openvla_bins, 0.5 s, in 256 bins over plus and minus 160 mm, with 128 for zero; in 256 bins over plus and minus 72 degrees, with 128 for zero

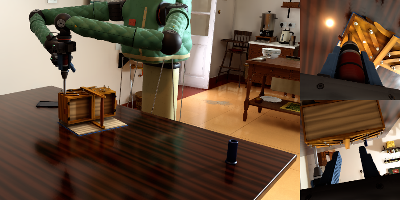R -436 -163 1953, 58 72 -39, 68 -16 71, 33. L -413 -160 1722, -6 96 27, 60 -18 78, 35. Camera 631, 5 -96 -27

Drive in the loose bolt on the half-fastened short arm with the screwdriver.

128 128 128 128 128 128 77 128 128 128 128 128 128 59
